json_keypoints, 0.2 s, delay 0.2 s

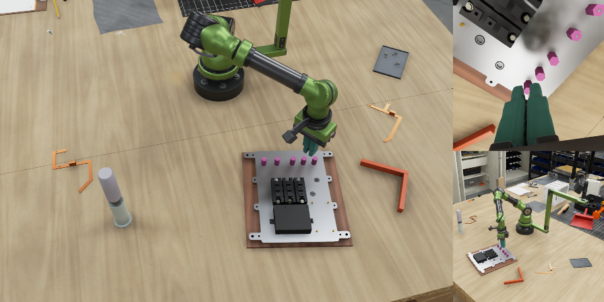R 415 152 115, -4 7 -100, -83 -56 0, 7. Camera 1047 -240 1033, -59 15 -79, 24 97 0
{"arm": {"points": [420.0, 143.8, 234.5, 425.6, 159.9, 114.9, 403.6, 144.9, 114.9]}}

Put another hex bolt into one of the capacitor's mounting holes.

{"arm": {"points": [482.1, 58.3, 216.3, 490.0, 78.7, 97.9, 469.7, 75.8, 97.8]}}
